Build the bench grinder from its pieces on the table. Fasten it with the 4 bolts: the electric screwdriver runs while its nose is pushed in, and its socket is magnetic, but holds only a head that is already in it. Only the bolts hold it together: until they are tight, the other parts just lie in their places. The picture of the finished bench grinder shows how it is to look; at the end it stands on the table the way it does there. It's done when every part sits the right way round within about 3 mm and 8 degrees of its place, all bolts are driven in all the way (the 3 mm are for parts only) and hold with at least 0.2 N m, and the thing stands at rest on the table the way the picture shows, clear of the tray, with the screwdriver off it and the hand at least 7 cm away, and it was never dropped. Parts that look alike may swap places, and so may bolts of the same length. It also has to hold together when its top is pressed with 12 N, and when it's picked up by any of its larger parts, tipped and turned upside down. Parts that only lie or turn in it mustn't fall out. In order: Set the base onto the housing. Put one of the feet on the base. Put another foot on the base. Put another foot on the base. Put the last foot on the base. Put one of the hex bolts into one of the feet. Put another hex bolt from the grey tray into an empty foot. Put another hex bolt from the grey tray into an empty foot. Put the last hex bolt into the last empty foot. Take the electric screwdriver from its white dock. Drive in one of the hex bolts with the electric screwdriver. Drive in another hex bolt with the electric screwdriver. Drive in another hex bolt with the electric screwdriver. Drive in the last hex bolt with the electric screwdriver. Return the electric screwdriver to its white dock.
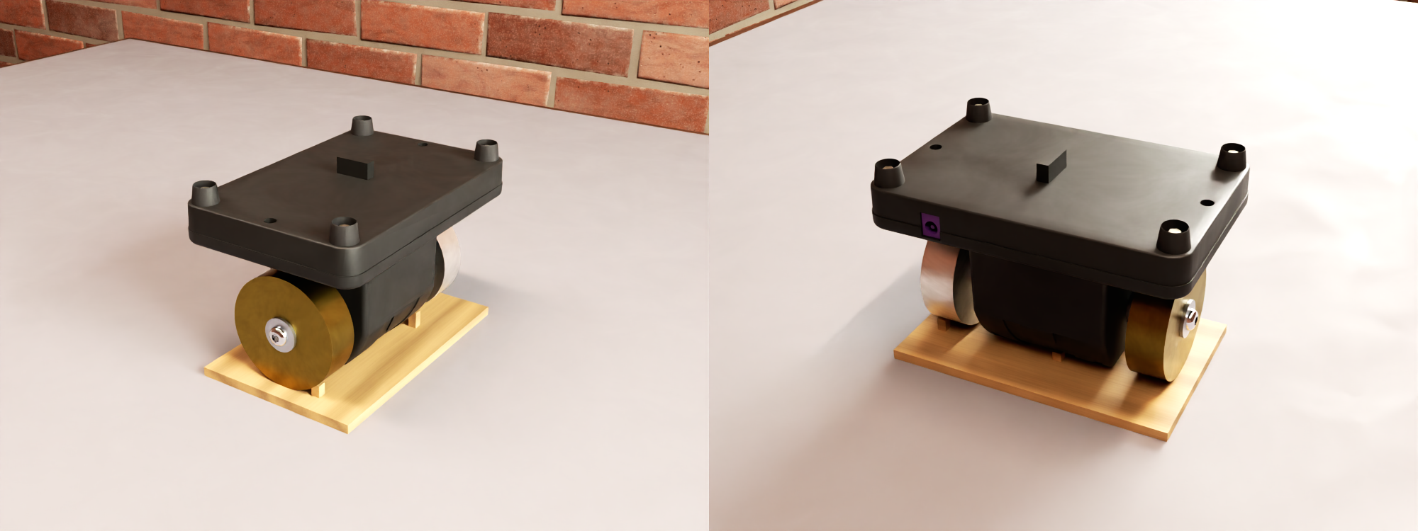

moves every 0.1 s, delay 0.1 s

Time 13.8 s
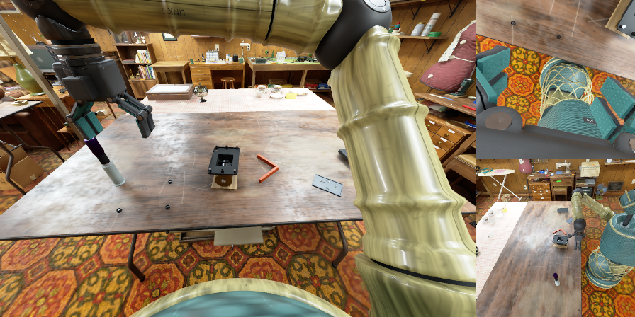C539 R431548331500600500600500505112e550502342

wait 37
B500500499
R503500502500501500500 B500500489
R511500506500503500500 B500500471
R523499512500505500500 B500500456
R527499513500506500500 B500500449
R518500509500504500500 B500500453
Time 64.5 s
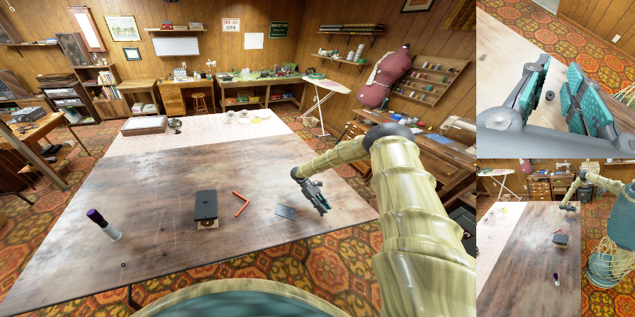C539 R618692375553547429420499439026e613567351

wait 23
R500500499
R500505497501500500500
R500512494
R500514494
R500513497
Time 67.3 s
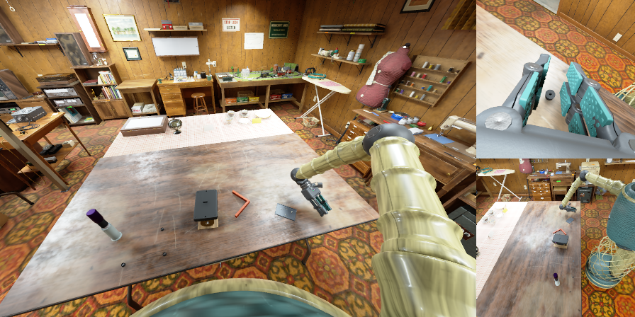C539 R618696374553547430420500439026e613570352

R500509499
R500505499501500500482
hold
hold
R499500500
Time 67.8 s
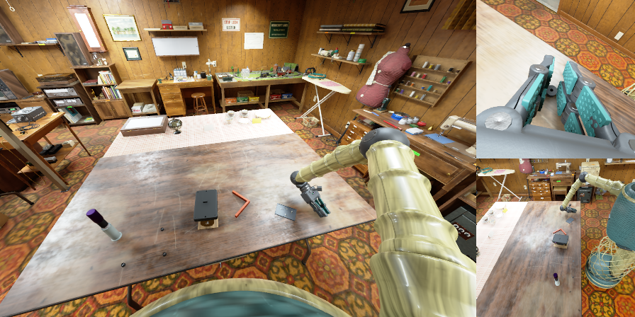C539 R619699373553548430420500439014e613571352

hold
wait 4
Re503503499
hold
hold
hold
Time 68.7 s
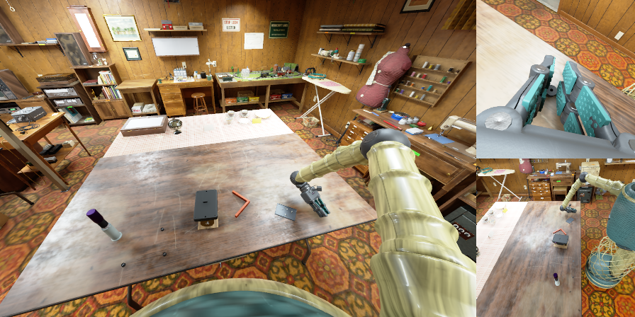C539 R618700373553548430420500439014e614572352

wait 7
R500499499502500501500
R501498499506500504500
R503498497512500510500
R504498495518500515500
R504498494523500517500
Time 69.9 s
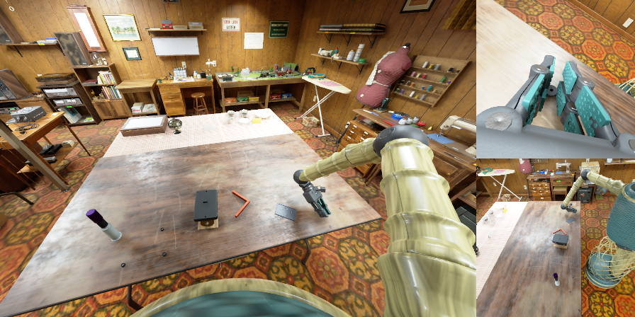C539 R620699372546565440421500439014e625564344

R504499494524501518500
R503500494524501519500
R503502495524500519500
R503503496523500519500
R503504496523500519500
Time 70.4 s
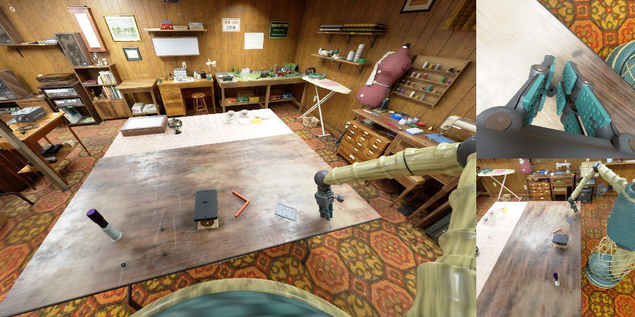C539 R621700369518596476420500440014e655556314

R502504496520500515500
R501503497515500511500
R500502499509500506500
hold
hold
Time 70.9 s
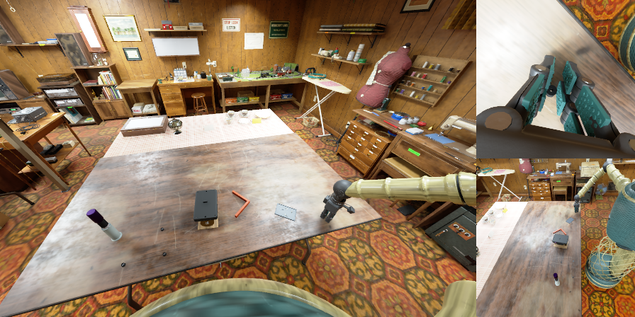C539 R622702368500600500420500439014e669561295

R500500500500500500500
hold
hold
hold
hold
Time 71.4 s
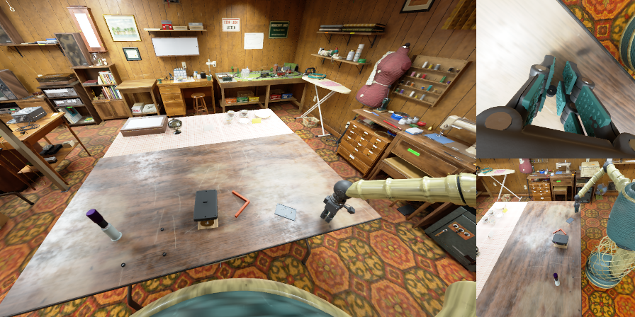C539 R622702368500600500420500439014e669562294

hold
hold
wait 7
R499500499
R499501499
R500502500
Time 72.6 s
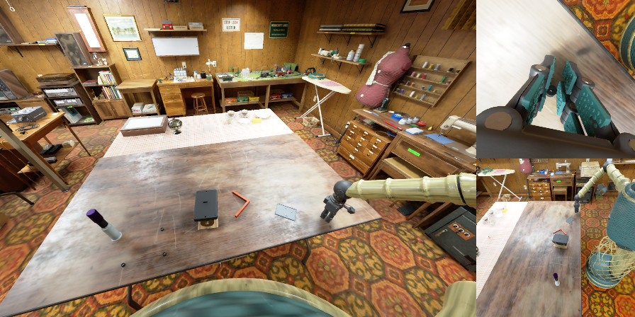C539 R622702368500600500420500439014e669562294

R500502500
R499499500
hold
hold
hold
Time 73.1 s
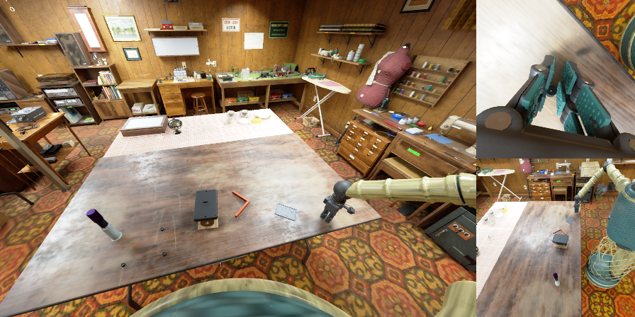C539 R622702368500600500420500439014e669562295

hold
R500500500500500500515
R500500500500500500509
hold
hold
hold
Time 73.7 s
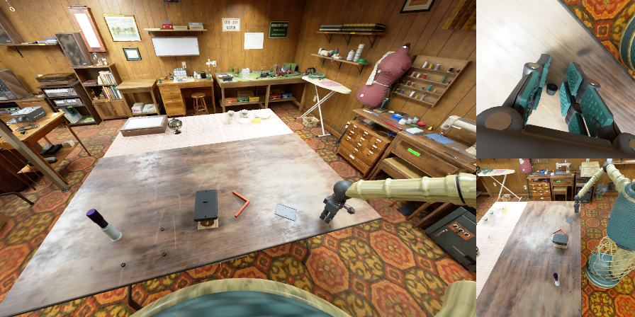C539 R622702368500600500420500439023e669562295

hold
hold
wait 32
R499498500497500498500
R499496500493500494500
R498495502487500489500
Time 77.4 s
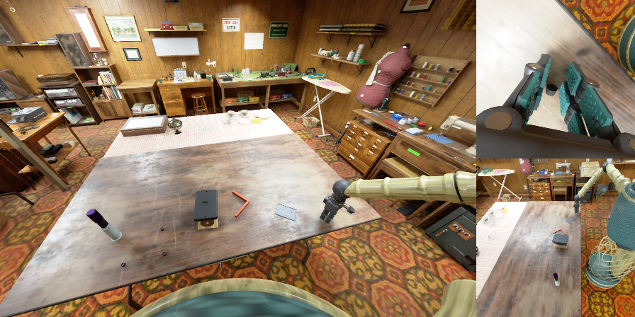C539 R622702368502600497420500439024e668561296

R497494502480500485500
R496493503477500483500
R496493504476500482500
R497495504476500481500
R495497504476500481500
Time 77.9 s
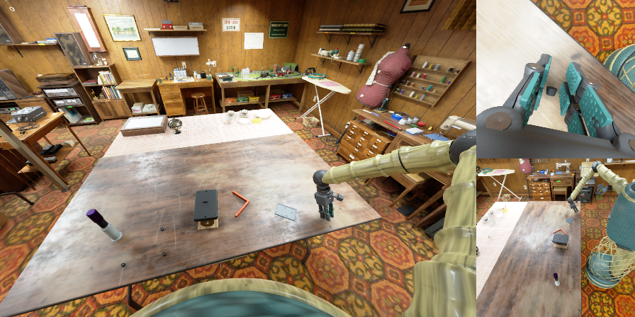C539 R621699370533584457420500440024e641556330

R494499504476500482500
R495500504476500482500
R495500503480500485500
R496501503486499489500
R498501501492499493500
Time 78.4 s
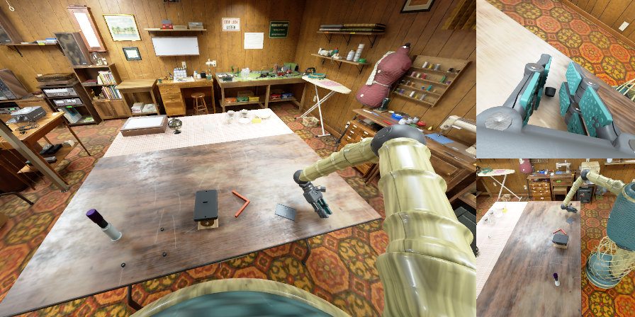C539 R619699372552550431420500440024e615569350

hold
R499499500
hold
hold
hold
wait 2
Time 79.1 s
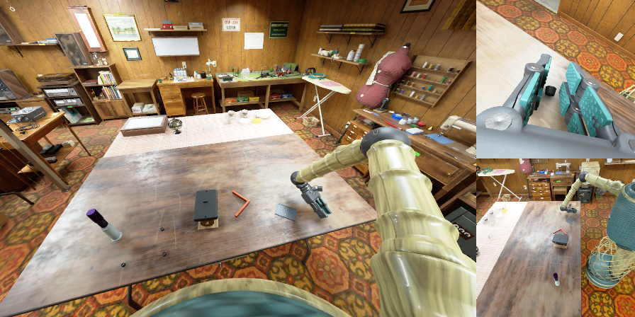C539 R619699372554547430421500439024e613571352

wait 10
R501500499
R502501498500499500484
hold
hold
R499500500
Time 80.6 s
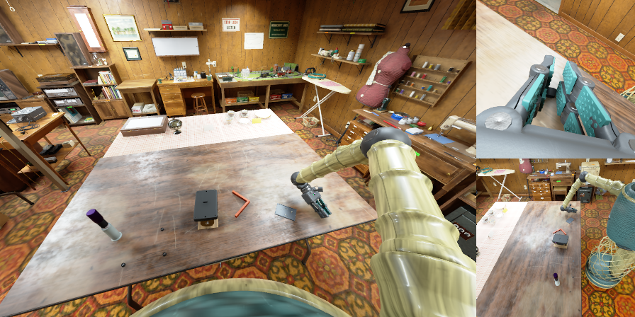C539 R620699372554547430421500439015e613571352

hold
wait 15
R500499499503500503500
R501499498508500506500
R503499497514500511500
R504499496519500516500
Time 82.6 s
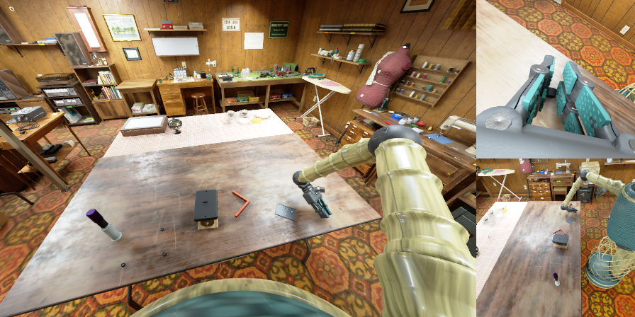C539 R620699371550559437421500438015e621565347

R504499495523500518500e559474454
R504500494523500518500
R504501494523500519500
R503502496524500519500
R502504496523500519500
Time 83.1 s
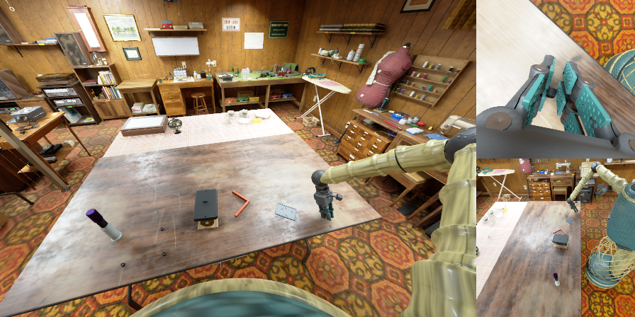C539 R622699369523593471422500438015e652555319

R502505496523500519500
R502504497519500515500
R502502498513500511500
R501501499507500506500
hold
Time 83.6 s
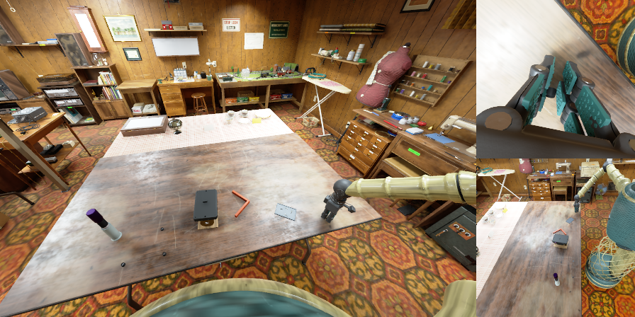C539 R623701368500600499422499438015e668561295

hold
hold
hold
hold
R500501500
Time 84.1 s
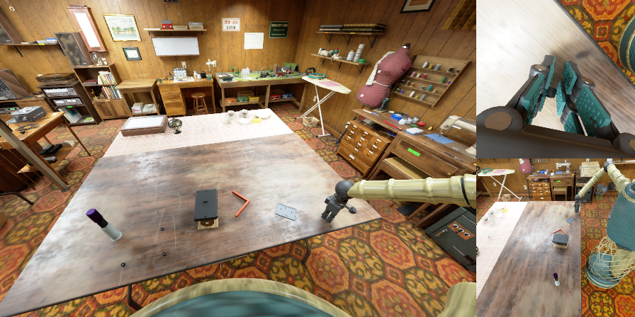C539 R623701368500600500422500438015e670562293

hold
hold
hold
hold
hold
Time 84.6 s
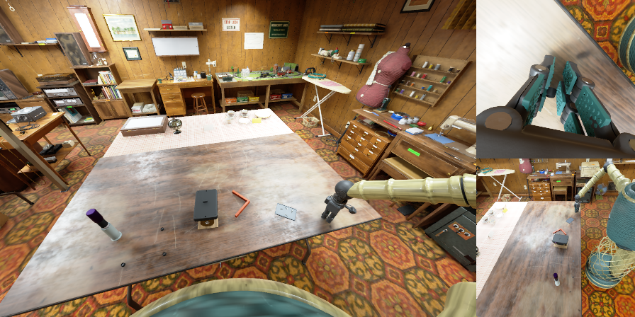C539 R623701368500600500422500438015e670562293

hold
hold
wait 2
R500501500
R500502500
R499502500
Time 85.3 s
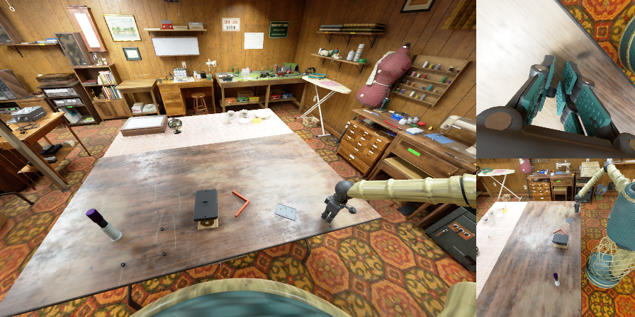C539 R623702368500600500422500438015e669562293

R499502499
R499502499500500500514
R499499500500500500509
hold
hold
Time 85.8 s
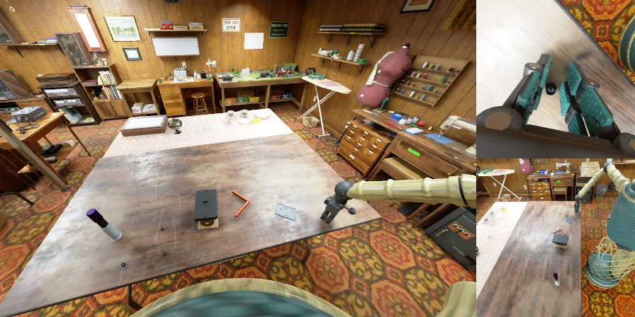C539 R623702368500600500422500438024e669562294

hold
hold
hold
hold
hold
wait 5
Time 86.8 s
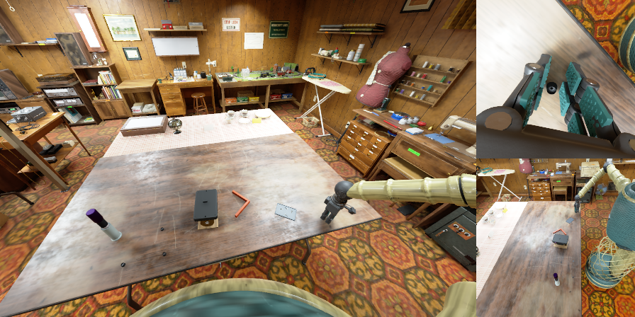C539 R623702368500600500422500438024e669562294

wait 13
R500500499
R501500498
R501500498500500500484
hold
hold
hold
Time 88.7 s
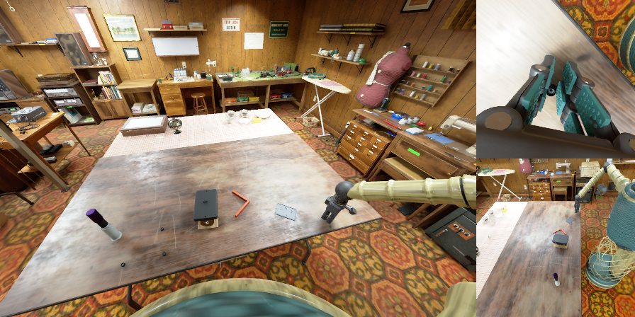C539 R623703367500600500422500438014e670562293

hold
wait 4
Re497494505
hold
hold
hold
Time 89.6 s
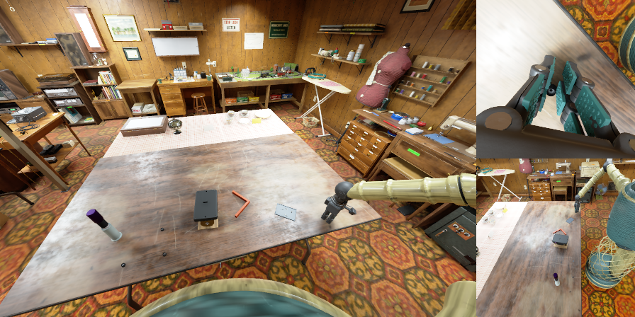C539 R623703367500600500422500438014e669561294

hold
hold
hold
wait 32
R500497500
R500492500
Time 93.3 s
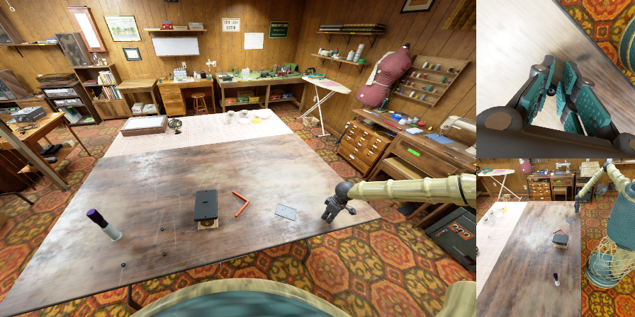C539 R623703367500600500422500438014e669561294

R497483499
R494472499
R486465499
R474463498
R464466497
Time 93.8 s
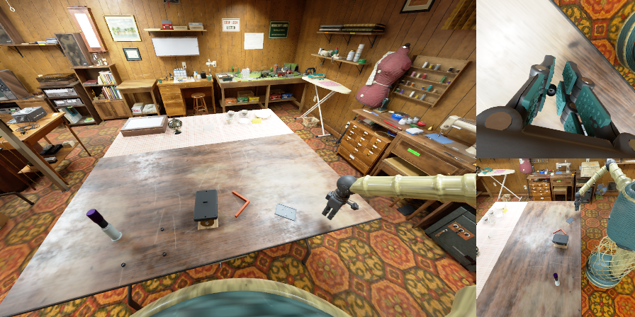C539 R619690367499600500422500438014e671558288

R457471497
R454476496
R452479496
R452482496e483485524
R451484495500500500500
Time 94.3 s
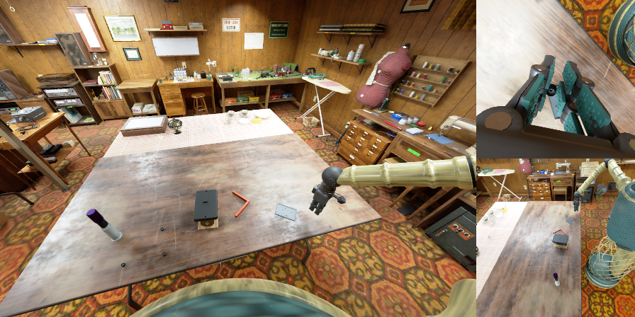C539 R593675365500600500422500438014e664547298

R450485494
R450486494
R450489493
R451491494499501501500
R451492494e471491530
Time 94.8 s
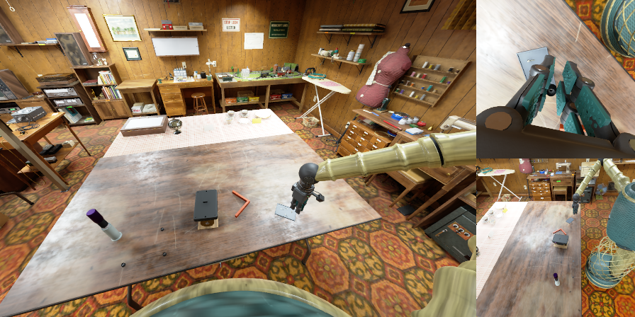C539 R566668362501600500421500438014e649538315

R449492494
R449492494
R449493495
R450494496
R452495496e463496527
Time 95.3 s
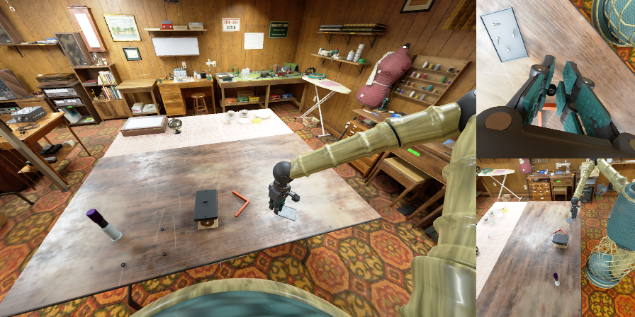C539 R538664359501600499421500439014e629532332

R452495495
R451494495501501500500
R449495496
R449496497
R449497496
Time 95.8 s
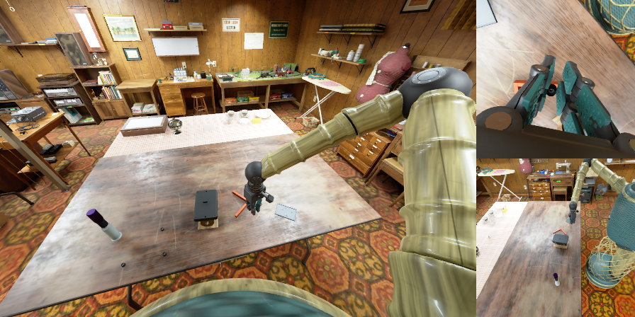C539 R511662356501600500420501439014e605530346

R449498495e457504518
R449500495
R449501495
R453502495
R458502495500500501500
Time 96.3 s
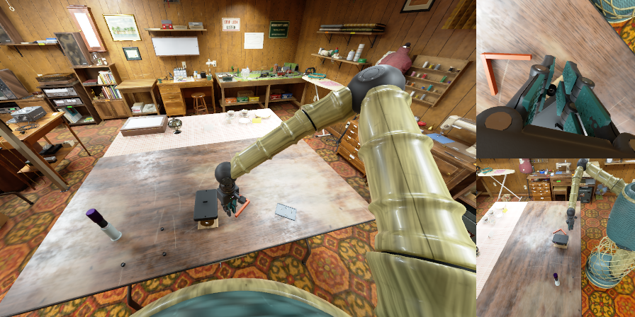C539 R486661354501600500420501439014e584530354

R468502497
R481503498
R491504499
hold
hold
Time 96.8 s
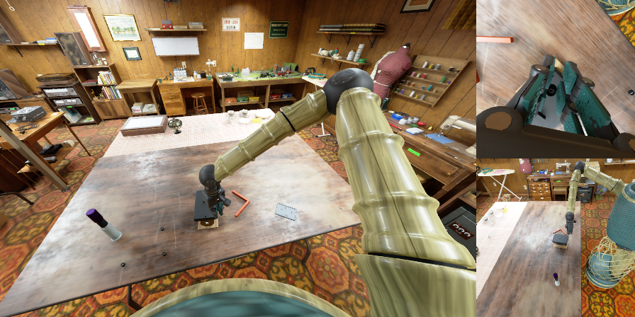C539 R474663353501600500420500439014e570533357

hold
hold
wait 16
R500502499
R499504499
R499505500
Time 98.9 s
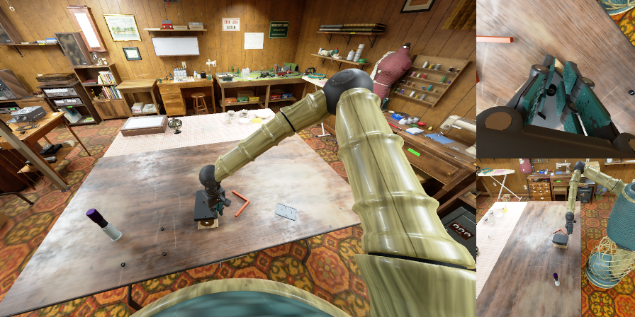C539 R474664353500600500420500440014e569533358

R500505500
R500505499
R500505499
R500505500
R499505500
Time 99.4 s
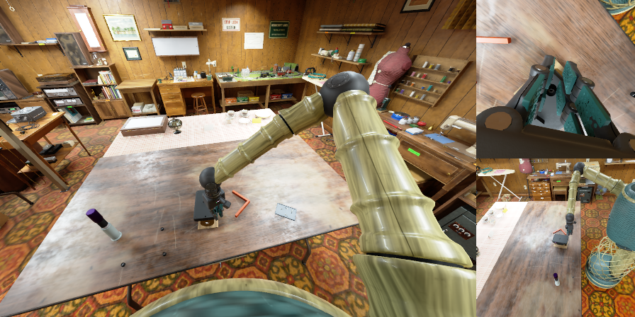C539 R474667353500600500420500440014e569535358

R499505500
R500505500
R500505499
R500505499
R500505500
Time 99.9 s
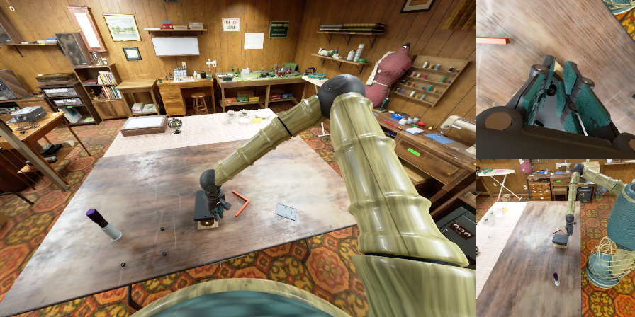C539 R474669353500600500420500439014e568537359

R499505500
R499505500
R500505500
R500504500
R500503499
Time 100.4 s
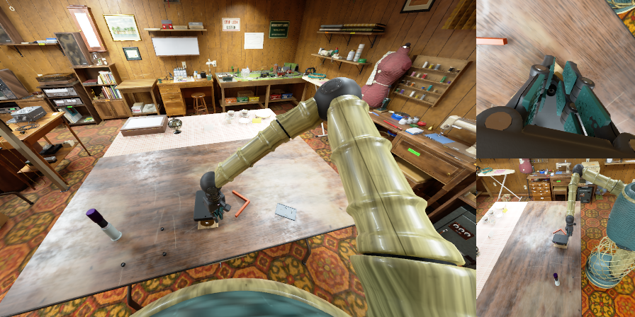C539 R474672353500600500420500439014e567538360

R500503499
R500503500
R500503500
hold
R500501500
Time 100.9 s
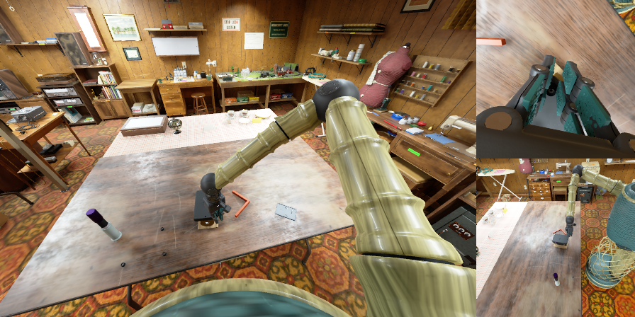C539 R474674353500600500420500439014e566540360

R500500500
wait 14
R500500500500500500508
hold
R500500500500500500515
hold
R500500499500500500494
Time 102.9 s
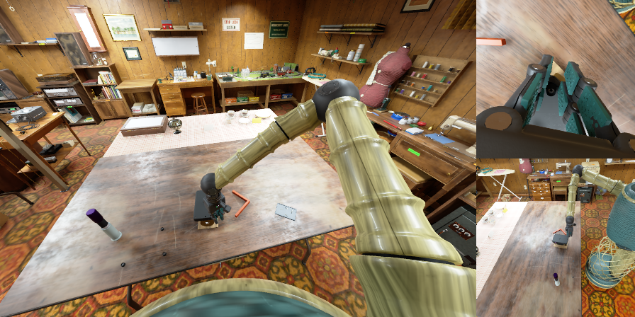C539 R474674353500600500420500439030e566540360

hold
hold
hold
hold
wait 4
Re496496499
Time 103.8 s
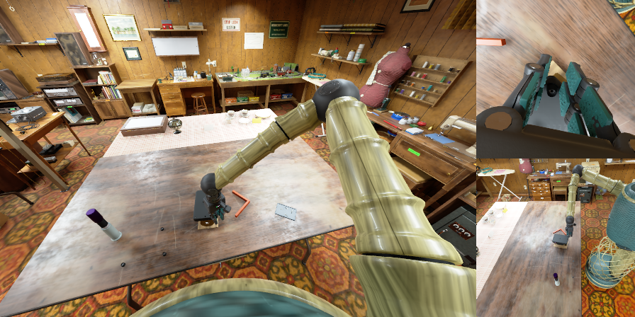C539 R474674353500600500420500439024e566540360

hold
hold
hold
hold
hold
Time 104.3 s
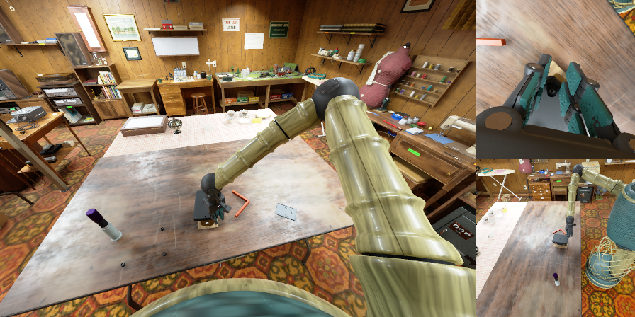C539 R474674353500600500420500439024e565539360

R499500500
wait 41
R500497500
R500491500
R496483498500499500505
R488475494500498500500
